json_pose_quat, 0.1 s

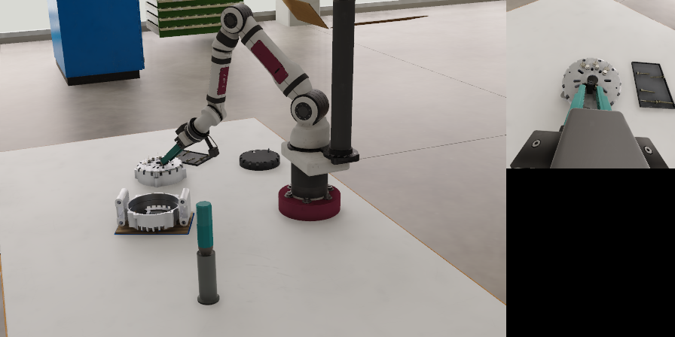R 302 -359 831, 45 -58 -69, -79 -61 0, 21. Camera 748 1583 1561, -32 -87 -36, -93 36 -2
{"arm": {"position": [0.302, -0.359, 0.831], "rotation": [0.174, 0.824, -0.404, 0.356], "gripper": 0.021}}

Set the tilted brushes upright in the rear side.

{"arm": {"position": [0.303, -0.359, 0.831], "gripper": 0.007}}
